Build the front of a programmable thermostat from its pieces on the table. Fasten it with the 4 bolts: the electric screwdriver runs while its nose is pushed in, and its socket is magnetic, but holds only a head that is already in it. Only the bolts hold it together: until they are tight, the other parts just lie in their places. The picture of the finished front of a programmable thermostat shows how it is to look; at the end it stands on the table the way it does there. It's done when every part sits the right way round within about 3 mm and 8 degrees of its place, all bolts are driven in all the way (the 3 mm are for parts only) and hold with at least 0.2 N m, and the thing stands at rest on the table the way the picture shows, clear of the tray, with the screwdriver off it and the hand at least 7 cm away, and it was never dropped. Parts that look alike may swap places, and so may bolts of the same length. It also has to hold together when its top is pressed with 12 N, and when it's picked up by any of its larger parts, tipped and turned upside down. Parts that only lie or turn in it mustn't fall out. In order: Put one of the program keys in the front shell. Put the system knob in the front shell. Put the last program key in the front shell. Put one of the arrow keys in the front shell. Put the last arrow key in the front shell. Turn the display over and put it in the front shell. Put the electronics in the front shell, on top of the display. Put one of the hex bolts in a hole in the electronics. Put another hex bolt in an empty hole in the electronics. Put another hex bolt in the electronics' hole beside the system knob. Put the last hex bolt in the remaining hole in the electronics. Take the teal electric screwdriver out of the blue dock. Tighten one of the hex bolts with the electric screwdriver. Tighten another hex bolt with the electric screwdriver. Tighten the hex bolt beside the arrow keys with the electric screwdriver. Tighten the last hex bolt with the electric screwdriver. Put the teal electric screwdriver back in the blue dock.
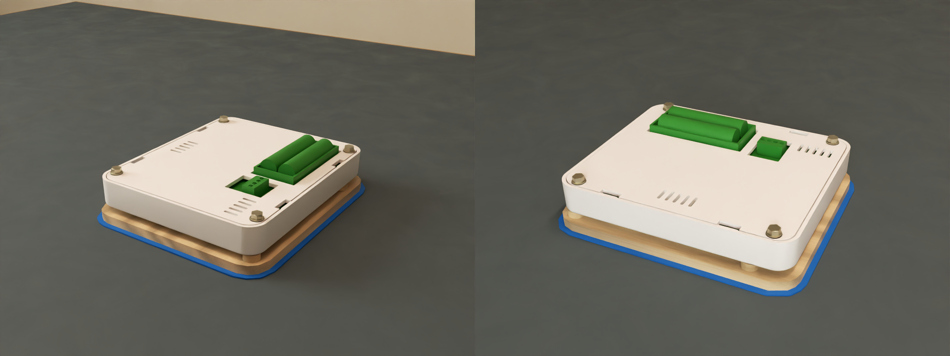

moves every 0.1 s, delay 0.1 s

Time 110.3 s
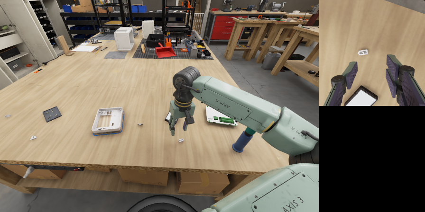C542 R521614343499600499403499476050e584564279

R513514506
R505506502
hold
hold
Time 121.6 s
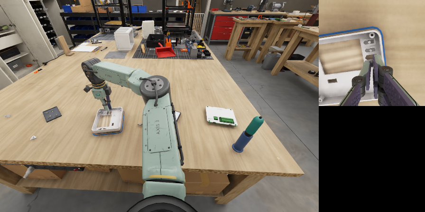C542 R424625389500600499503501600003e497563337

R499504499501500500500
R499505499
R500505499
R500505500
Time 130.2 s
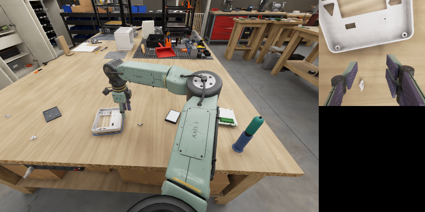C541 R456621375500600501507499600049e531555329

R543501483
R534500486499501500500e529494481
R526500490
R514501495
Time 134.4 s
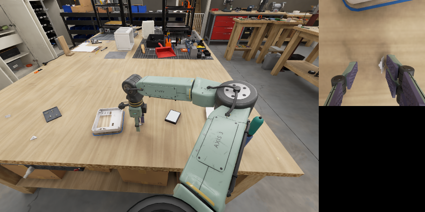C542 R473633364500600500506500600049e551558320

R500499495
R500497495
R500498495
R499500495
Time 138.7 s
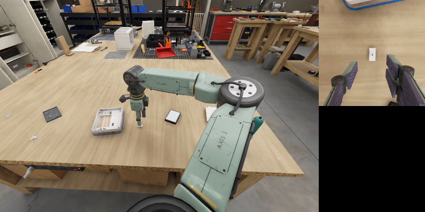C541 R475624366499600500506500600049e551554318

R502514500500502500500
R503517500
R502515500500501500500
R501513500
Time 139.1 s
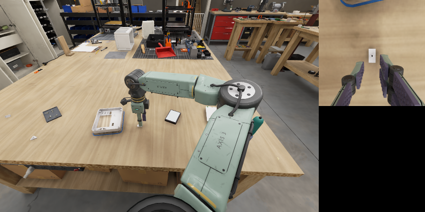C542 R475628366500600500508500600027e552556319

R500511500
R500507500
hold
hold
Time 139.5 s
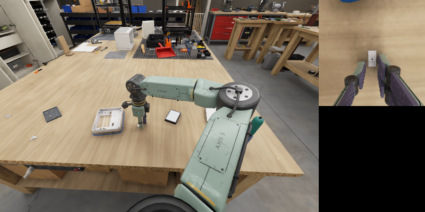C542 R476633366500600500508500600020e552558319

hold
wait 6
R500502500
R500504500
R500505500
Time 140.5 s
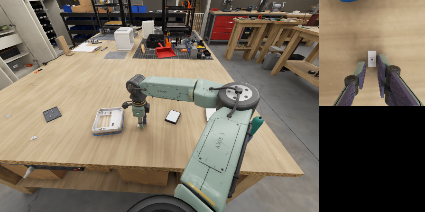C541 R476634366500600500509500600020e552559319

R500504500
R500503500
R500503501
hold
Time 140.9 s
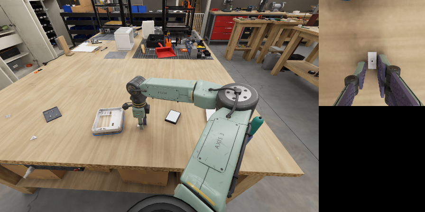C541 R476635366499600500508500600020e552559319

hold
hold
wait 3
R500499500
R500497499500500500490
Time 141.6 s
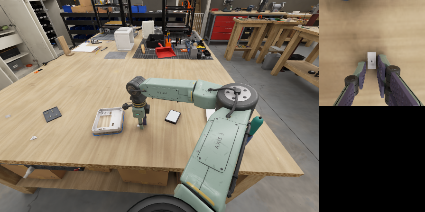C541 R476635366500600500509500600020e552559320

R500497499
R500498500
hold
hold
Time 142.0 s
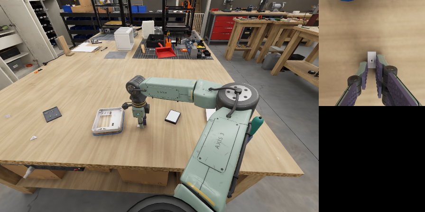C541 R476634366500600500509500600013e552559319

R500500500500500500497
R500500500500500500497
R500500500500500500497
R500500500500500500497
R500500500500500500497
R500500500500500500497
R500500500500500500497
R500500500500500500497
R500500500500500500497
R500500500500500500497
R500500500500500500497
R500500500500500500497
R500500500500500500497
R500498500500500500497
R500489500500500500497
R499477501500501500497
R491468500500509500497
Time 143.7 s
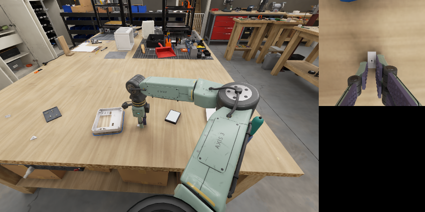C542 R476633366500600500509500600013e552558319

R481465499500519500506
R470476498500529500500e479491511
R464490498500535500500e475502516
R460498498500539500500
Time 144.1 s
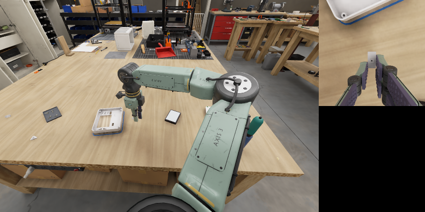C541 R469620366500600500533500594013e547552321

R459499498500540500500
R459499498501540500500e467496514
R459499499501540500500e468507516
R461501499500539500500
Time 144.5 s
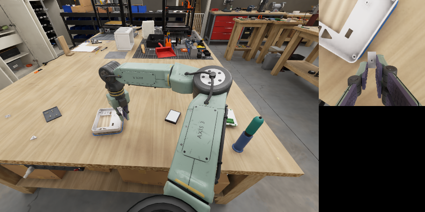C541 R452619365500600500579500561013e533550327

R465503498500535500500
R475510498501525501500
R487517498501514501500
R496514499
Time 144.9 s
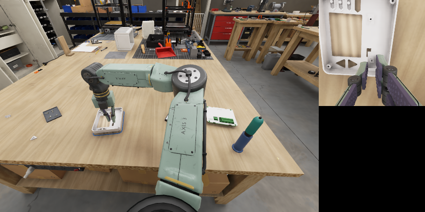C541 R437621364501600500599499516013e520552332

R499505500500501500500
hold
hold
hold
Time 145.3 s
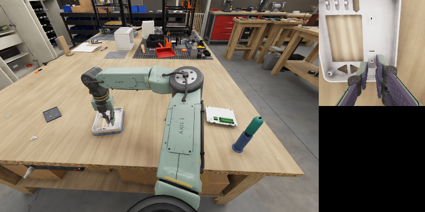C541 R436625364500600500599500511013e520553332

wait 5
R500501500
R500503500
R500504499
R500504499501500500500
R500504500
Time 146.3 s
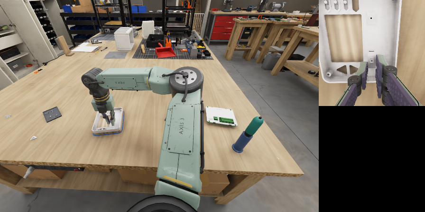C542 R436626364501600500599499511013e520554332

R500505500
R500505500500500501500
R500505500
R500504500
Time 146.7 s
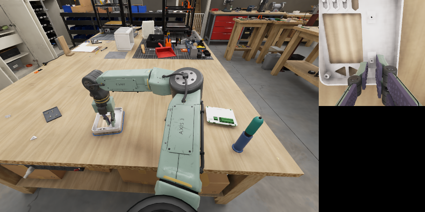C542 R436628364500600501599500511013e520555332

R500505499501500500500
R500505499
R500504500
R500504500
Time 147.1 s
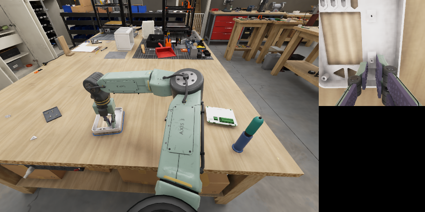C541 R436630364500600502599500511013e520555333

R501503500
R501502500
R500501500
R499501500
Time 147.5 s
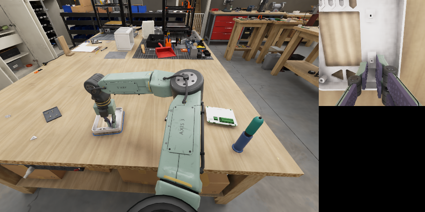C541 R436631364500600502599500511013e521556333

R498501499
hold
R500500500
hold
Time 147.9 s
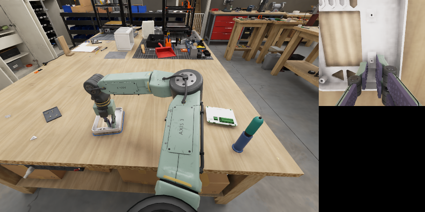C542 R436631364500600502599500511013e520556333

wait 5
R500501500
R500502500
R500502500
R500502500
hold
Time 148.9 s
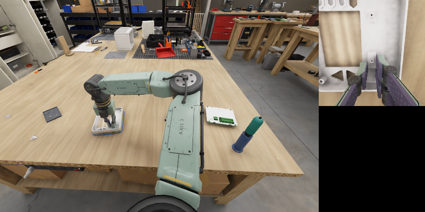C542 R436632364500600502599500511013e520556333

R500501501
hold
R500501502
hold
